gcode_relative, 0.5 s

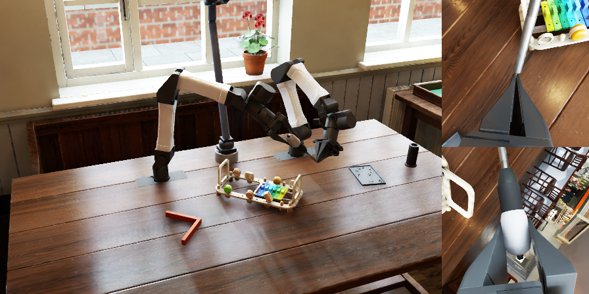R 347 122 221, 75 49 -45, -3 70 72, 34. L 325 243 113, 55 -50 -66, -82 -46 -33, 1. Camera 1708 -642 952, -84 30 -44, 34 94 -1

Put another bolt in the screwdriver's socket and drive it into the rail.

T1 G91 G1 X-1.3 Y1.0 Z-1.5 A-0.2 B0.2 C-0.1 S24.0
T2 G91 G1 X-1.6 Y1.0 Z-1.8 A-0.9 B-0.3 C-0.8 S0.1
